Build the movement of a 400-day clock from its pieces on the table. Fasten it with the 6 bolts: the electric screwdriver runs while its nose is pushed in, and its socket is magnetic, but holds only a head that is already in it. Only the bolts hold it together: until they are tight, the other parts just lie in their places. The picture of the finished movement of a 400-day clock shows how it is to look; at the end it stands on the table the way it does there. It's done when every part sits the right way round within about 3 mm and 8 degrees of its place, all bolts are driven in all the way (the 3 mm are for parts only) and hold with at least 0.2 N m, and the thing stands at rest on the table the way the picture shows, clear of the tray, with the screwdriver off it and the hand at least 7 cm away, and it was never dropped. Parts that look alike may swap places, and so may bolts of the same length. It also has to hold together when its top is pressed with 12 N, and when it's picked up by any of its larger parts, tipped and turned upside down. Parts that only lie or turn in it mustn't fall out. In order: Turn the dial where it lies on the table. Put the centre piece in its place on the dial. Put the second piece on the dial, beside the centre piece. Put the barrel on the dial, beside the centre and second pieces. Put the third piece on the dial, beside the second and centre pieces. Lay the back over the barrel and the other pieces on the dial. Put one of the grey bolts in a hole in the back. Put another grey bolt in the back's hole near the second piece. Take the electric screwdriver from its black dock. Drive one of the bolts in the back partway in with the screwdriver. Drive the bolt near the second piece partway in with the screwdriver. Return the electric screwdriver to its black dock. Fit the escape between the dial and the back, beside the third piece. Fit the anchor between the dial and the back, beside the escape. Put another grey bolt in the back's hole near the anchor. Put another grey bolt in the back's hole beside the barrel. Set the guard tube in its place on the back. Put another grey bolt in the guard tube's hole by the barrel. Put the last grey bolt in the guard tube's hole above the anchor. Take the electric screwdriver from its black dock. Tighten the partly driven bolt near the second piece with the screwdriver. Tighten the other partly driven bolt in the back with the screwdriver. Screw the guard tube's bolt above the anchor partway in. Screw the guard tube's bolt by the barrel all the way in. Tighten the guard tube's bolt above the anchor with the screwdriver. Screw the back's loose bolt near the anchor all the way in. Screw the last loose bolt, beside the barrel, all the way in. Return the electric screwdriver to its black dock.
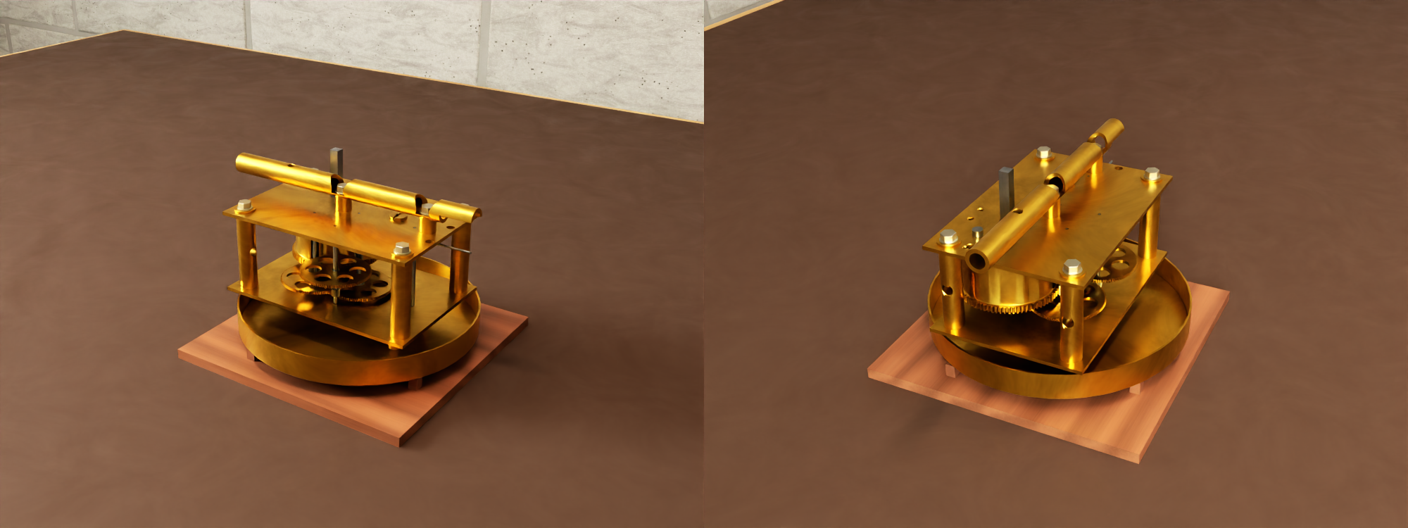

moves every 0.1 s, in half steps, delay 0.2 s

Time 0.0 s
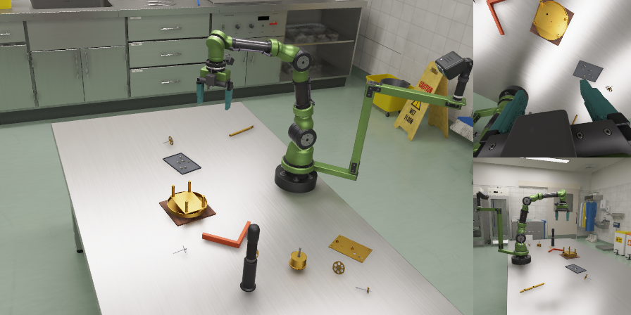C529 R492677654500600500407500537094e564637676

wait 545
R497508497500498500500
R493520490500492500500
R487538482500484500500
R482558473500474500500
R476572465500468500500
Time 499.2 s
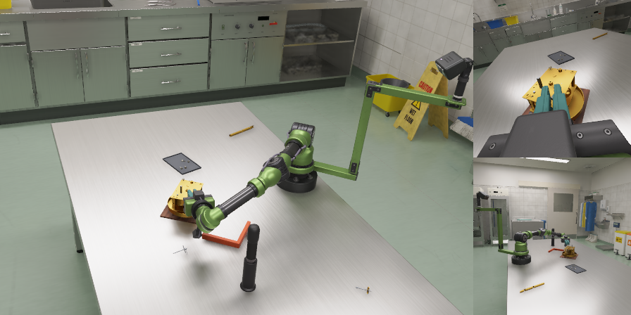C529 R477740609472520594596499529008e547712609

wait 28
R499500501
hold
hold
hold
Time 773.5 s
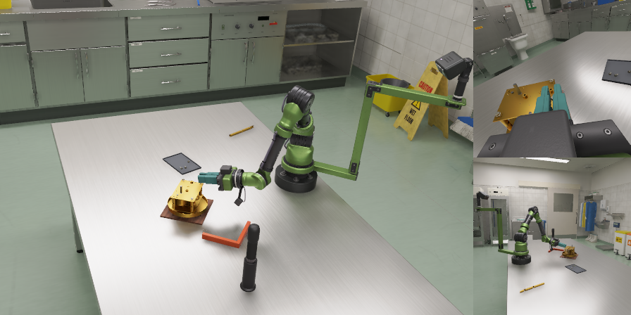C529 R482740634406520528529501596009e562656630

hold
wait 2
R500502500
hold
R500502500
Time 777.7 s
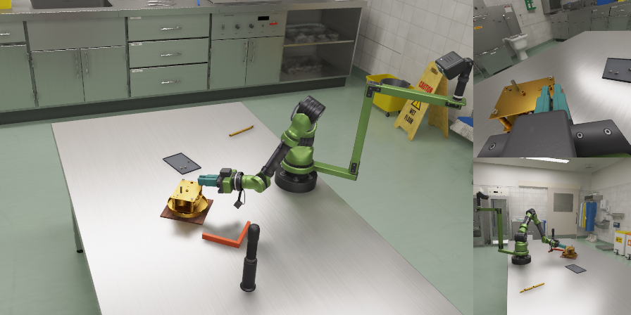C529 R482742634406520528529500596008e571662623

R500500500
hold
hold
hold
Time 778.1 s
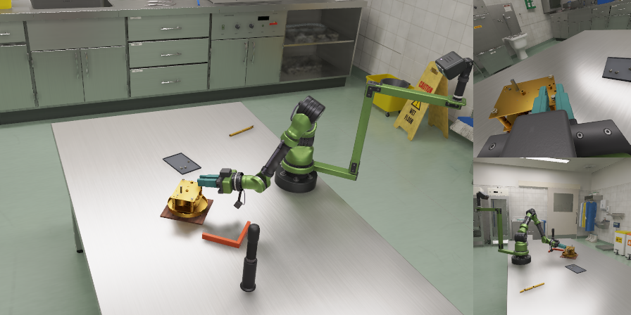C529 R482743634406520528529500596015e571662623

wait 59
R501496499
R504488499
R507476499
R510468496
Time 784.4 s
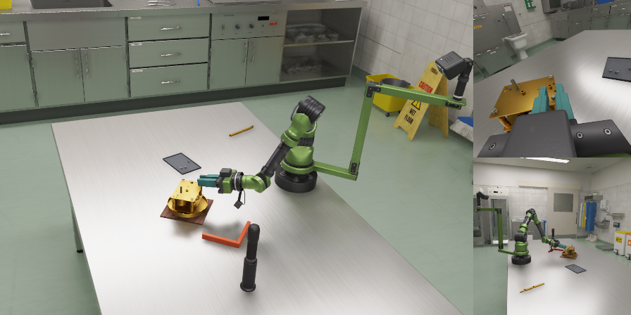C529 R482743634406520528529500596015e571662623

R507458493501498501500
R497440489501496504500
R484424484503492506500
R475414480503488508500
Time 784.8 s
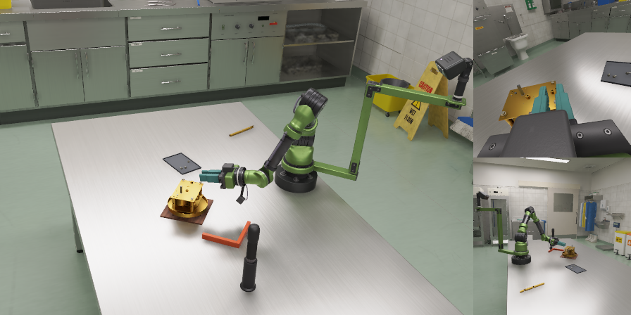C529 R484736633406520528528500596015e573656629

R468410482503486508500
R460414480504486510500
R456418479504484510500
R455416474506480511500
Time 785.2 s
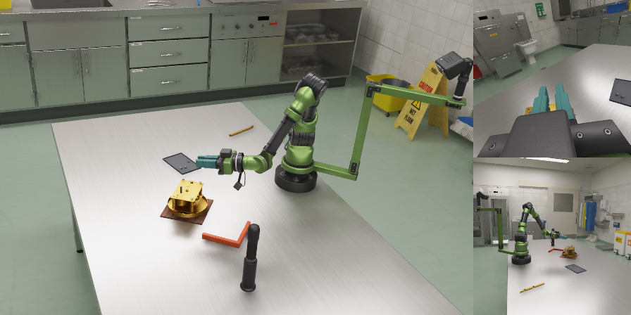C529 R479718629403515520521500598015e573646642

R453416470507478513500
R453418467507476513500
R452420466508474511500
R453420465511472511500
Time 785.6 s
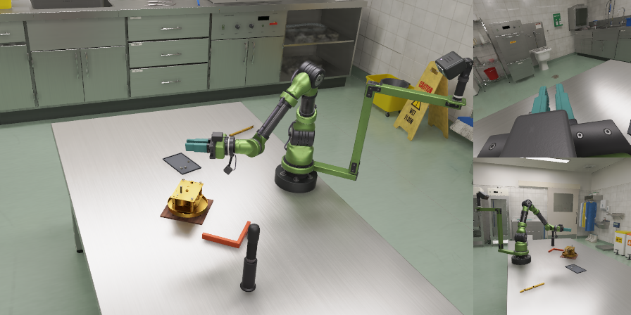C529 R469699624400506507507497600015e572642652

R455420463514468511500
R452422460516464510500
R451432462518462507503
R458450472521462504500
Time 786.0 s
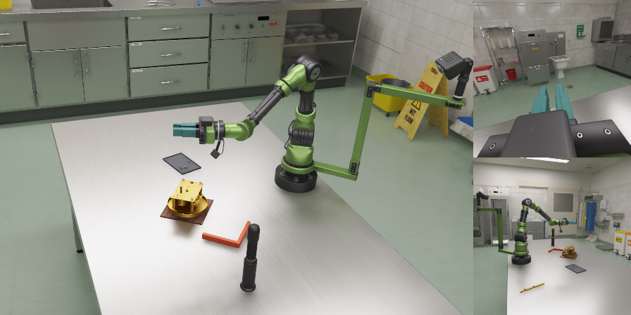C529 R458682616401498486487488598015e569639659

R468466482521464501500
R473478487523468500500
R477494494523470497503
R482508499523472494497
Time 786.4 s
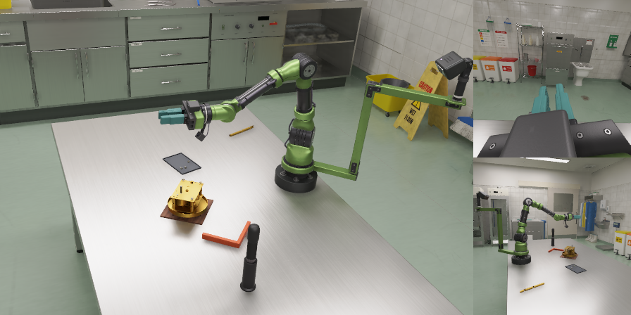C529 R449670610409498460461473588015e566639663

R484516504524474493500
R489528514527474493500
R491538523528474489500
R494546531531476486500
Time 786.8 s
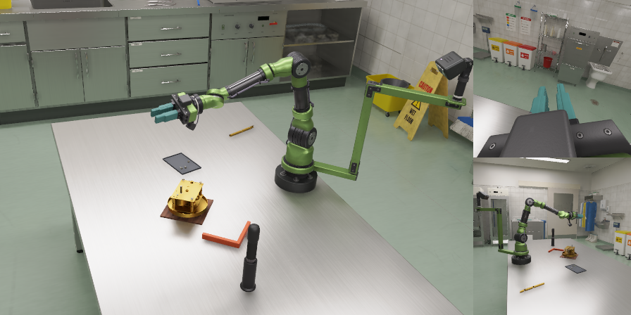C529 R445670610419510442444460573018e561639666

R498560547534476483500
R504576561537478480500
R507580572537482477500
R507578575534484477503
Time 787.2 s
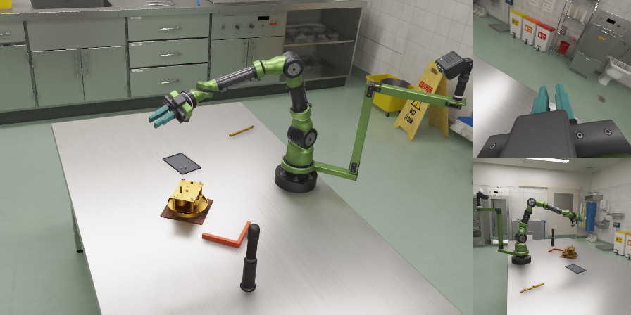C529 R443680617433531433428452550015e555640667

R510578575533486479500
R515578572533490479500
R520572576530492479500
R522564579528494480497
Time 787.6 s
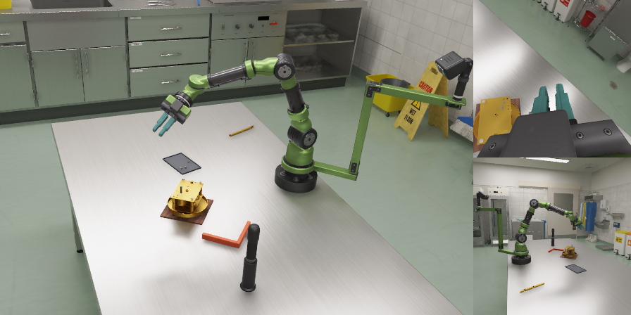C529 R445697633448558437415455528016e549642667

R522560582528496480500
R521558584527496479500
R521556584526496480500
R522552585527498482500
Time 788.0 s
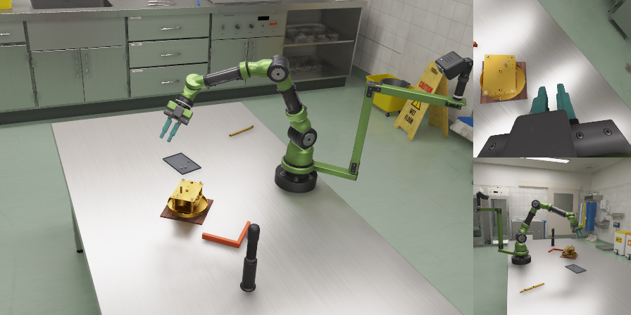C529 R449712650461578450408464515016e545644667

R524552589528500480500
R527554589526500480500
R528554585524500482503
R528556579524500482500
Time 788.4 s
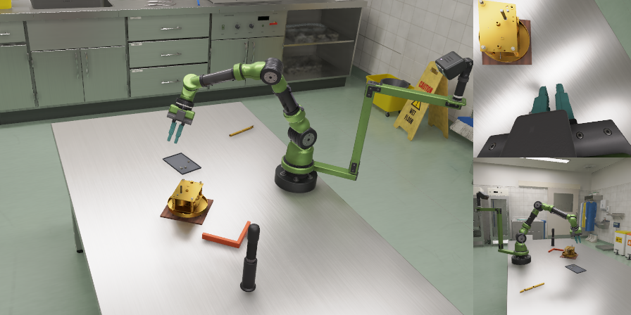C529 R454724669475591467403476507015e540647667

R527560572523500483500
R525566568521502485500
R525568565521502485503
R524568564520502486503e465530498
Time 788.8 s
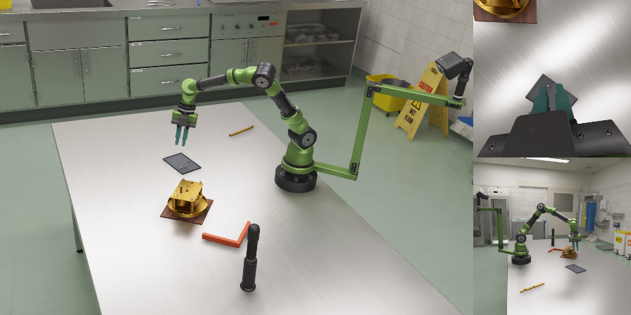C529 R460736687487598484401488504015e533651666

R521570555516502487503
R515568541511502492503
R507556521506500497497
R503538506503500500500
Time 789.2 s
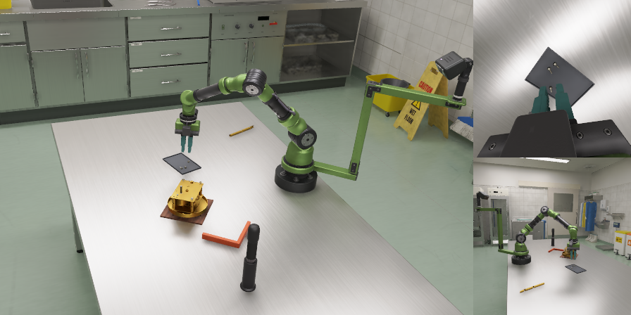C529 R466751700498600497400498504018e525658665

R500518500
hold
hold
hold
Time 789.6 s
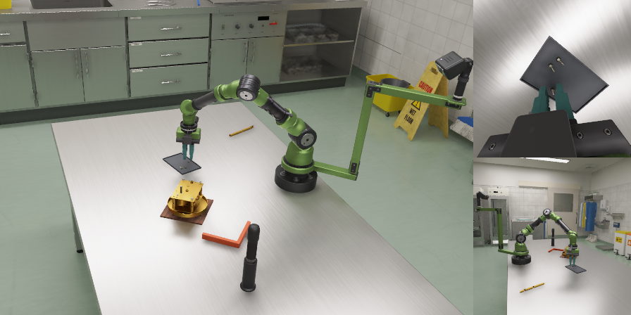C529 R467760703500600501400500505015e521663665

R500498500500500500503
hold
R500500500
hold
R500500500500500500497
hold
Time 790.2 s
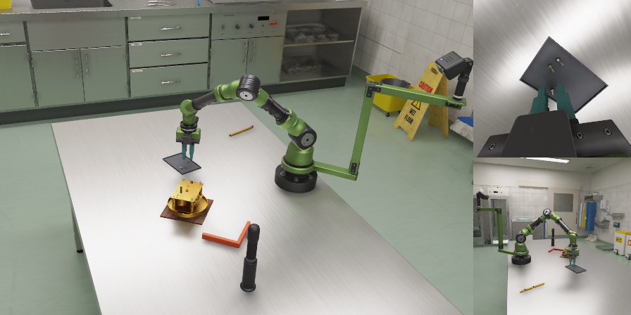C529 R466760703500600501400500505018e521662664

hold
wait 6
R500500500500500500503
hold
hold
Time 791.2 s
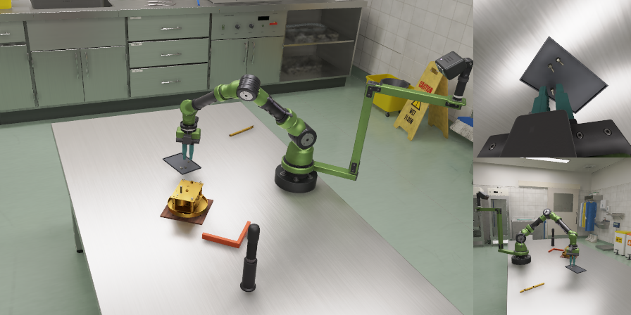C529 R466760703500600501400500505015e521662664

R500500500500500500497
hold
hold
R500500500500500500497
hold
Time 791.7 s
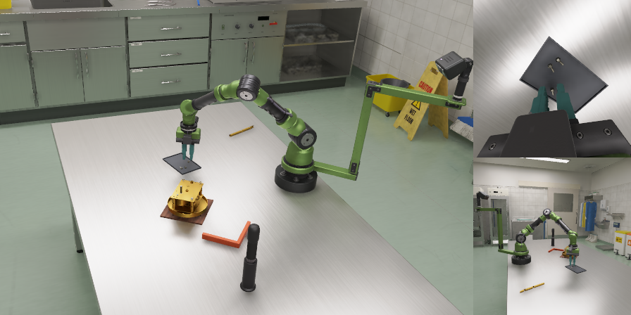C529 R466760703500600501400500505017e521662664

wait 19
R500504500
R501514499499502499500
R501522499
R501524499
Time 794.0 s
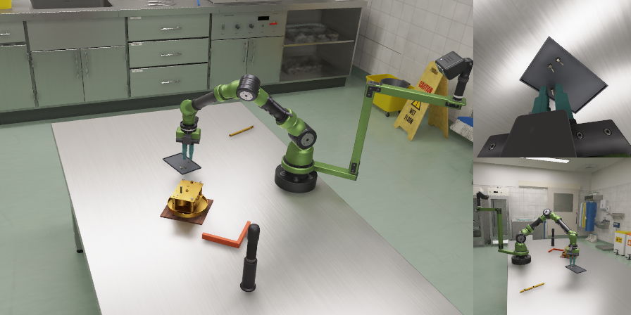C529 R466760703500600501400500505014e521663664

R501520499
R503514500
R501510501
R500506500
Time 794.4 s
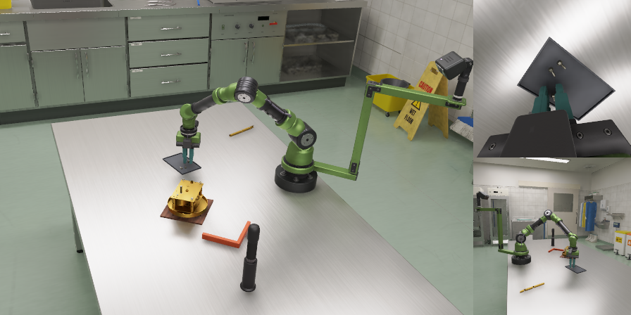C529 R467765703500600500400500506014e519665664

hold
hold
hold
hold
hold
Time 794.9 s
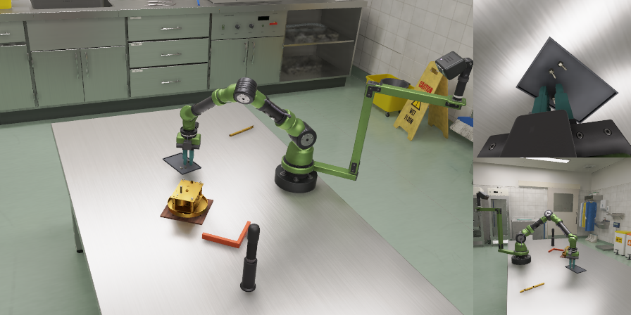C529 R467766703500600500400500506014e518665664

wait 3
R500502500
hold
R500502500
R500502500
R500504500
hold
R500504500
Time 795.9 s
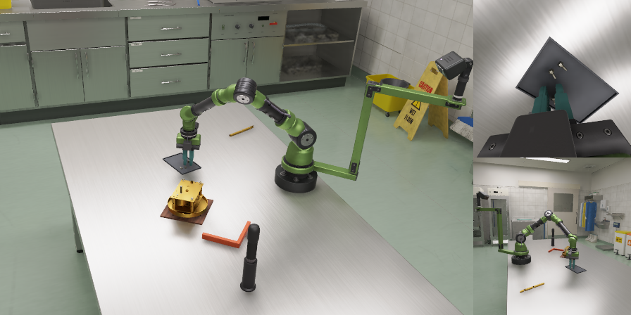C529 R467767703500600500400500506014e518666664

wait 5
Re496512482
hold
R500504500500500500497
hold
hold
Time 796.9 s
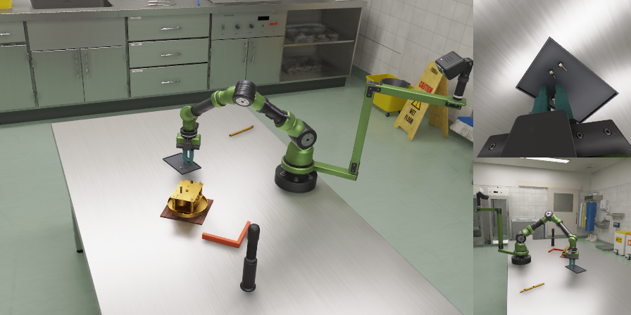C529 R467767703500600500400500506014e518667662

hold
R501504499500500500497
hold
R501504499500500500497
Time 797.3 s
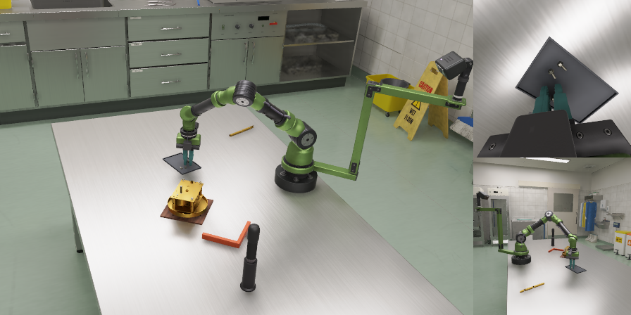C529 R467767703500600500400500506009e518667662

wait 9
R501500499
R501494499
R499482499
R497472500
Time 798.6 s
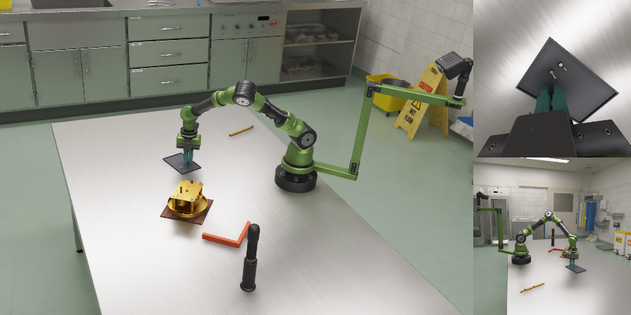C529 R467767703500600500400500506008e518667662

R499472501
R501478501
R500486500
hold
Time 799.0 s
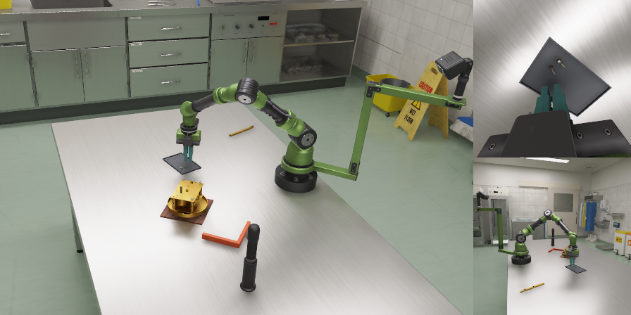C529 R467761703500600500400500506008e520665662

hold
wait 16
R504498493500502503500
R510494482500504508500
R513486462501510518500
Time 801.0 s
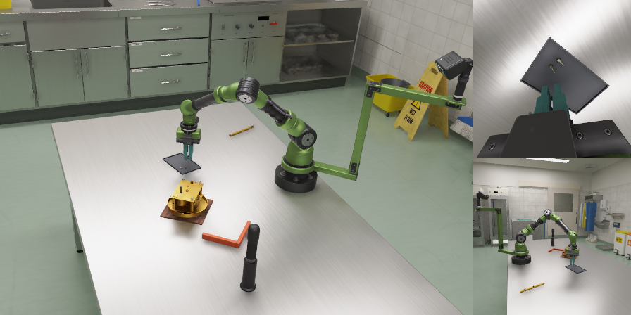C529 R467760703500600500400500506008e520664662

R514476443503514528500
R506470426501518538500
R489468415497524545500
R476468414493528547500
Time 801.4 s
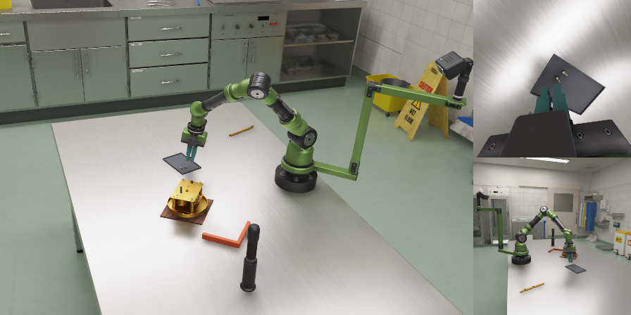C529 R469756693483598502403483514008e530657657

R471470419490528547500
R476476439491524537500
R486484463494516523500
R490490476496508516500
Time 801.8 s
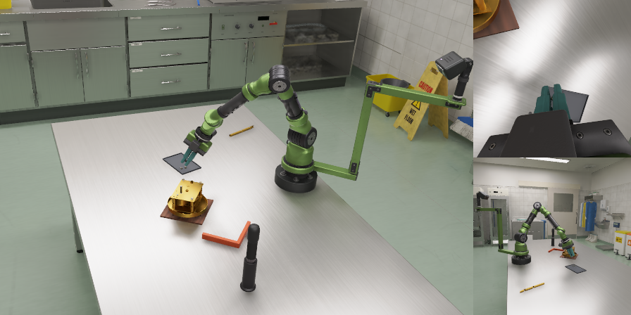C529 R465750675451587503419453534008e546648653

R493494482496508513500e501484544
R497502486497510508500e494484559
R493494482494508511500
R487486479494506514500e496492544
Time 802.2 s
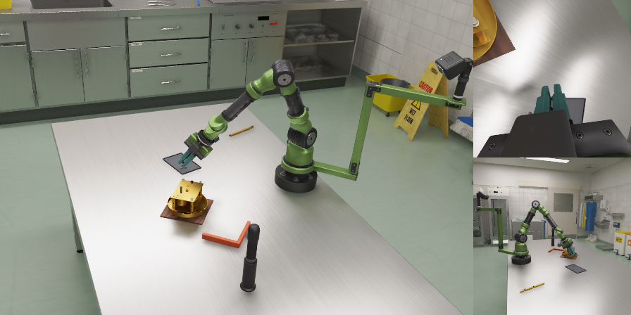C529 R463748670441581505428445542008e549645658

R486486472493510518500
R483480449486518528500
R482470433479526538500
R485468431476530541500
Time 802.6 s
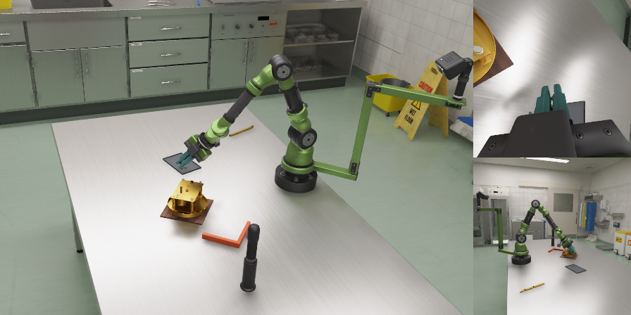C529 R460746664433574507439439551008e548643667

R490470434474532540500
R496470439472532537500
R500468443470532535500
R504470448470534535500
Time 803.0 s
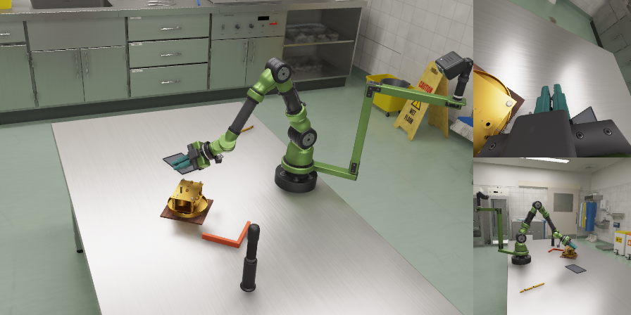C529 R458739649416553512471438573008e545645664

R509474449469534534500
R511478443467534532500
R514482443466536531500
R517488443467536530500
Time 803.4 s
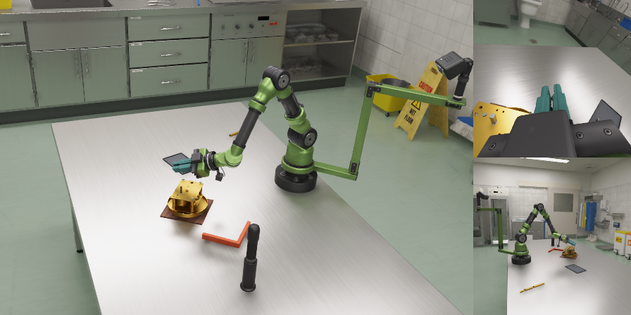C529 R459733638409534524506454589008e544648655

R514492441467536527500
R506496432470534524500
R499504431473532521500
R493522439480524517500
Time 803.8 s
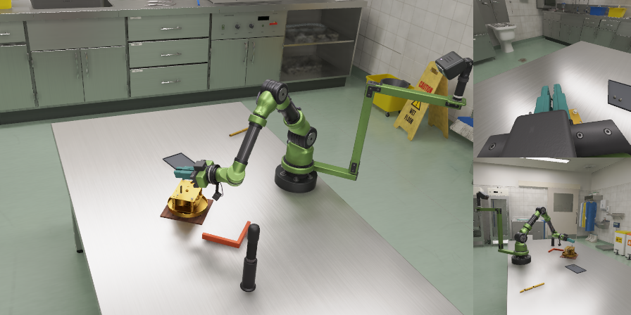C529 R462730624412524542538482591008e542656643

R489536455486516511500
R492540477
R496532496
R497518500
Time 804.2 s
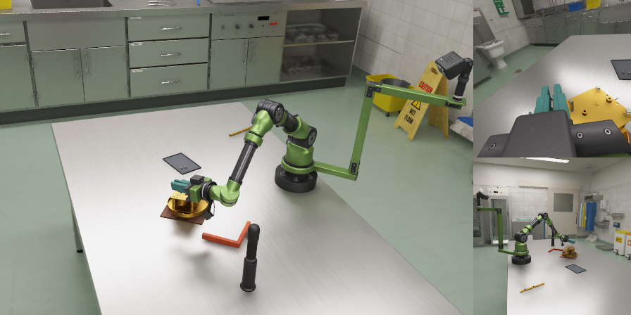C529 R461736613418521553554499584008e539669630

R500504500500500500500
R500500500
hold
hold
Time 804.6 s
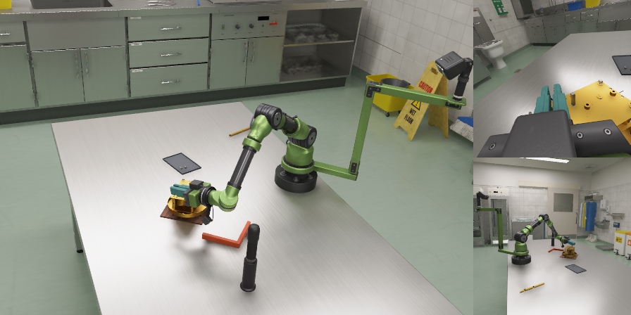C529 R460739613418521553554499584008e537672628

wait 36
R499504501
R497506500
hold
R500502500
hold
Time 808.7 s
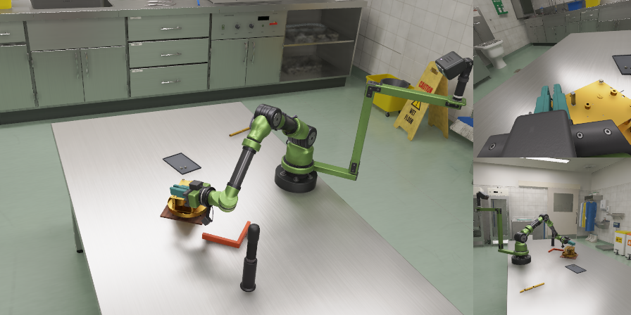C529 R460740613418521553554499584008e537673628

R500500500501500499500
R500500500
hold
hold
hold
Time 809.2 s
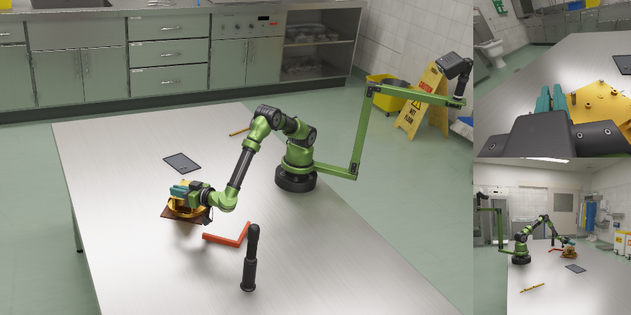C529 R460740613418521553554499584008e537673628

hold
hold
hold
R499500499
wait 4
Re507500496
hold
hold
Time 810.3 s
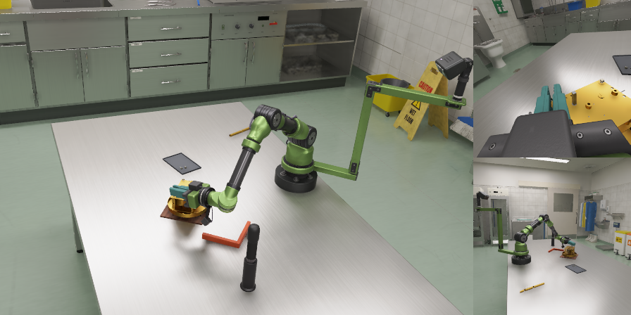C529 R460740612418521553554499584008e537673628

R500502500
hold
R500502500
R500502500
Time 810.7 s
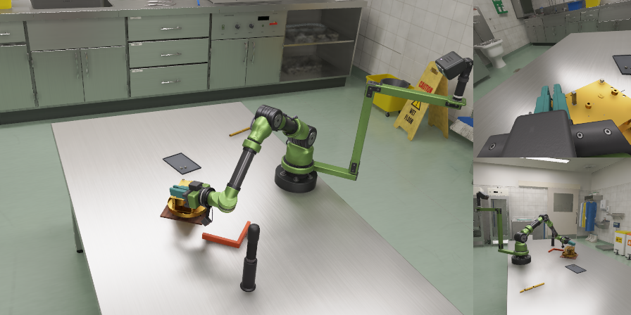C529 R460740612418521553554499584008e538673627

hold
R500502500
R500504500
hold
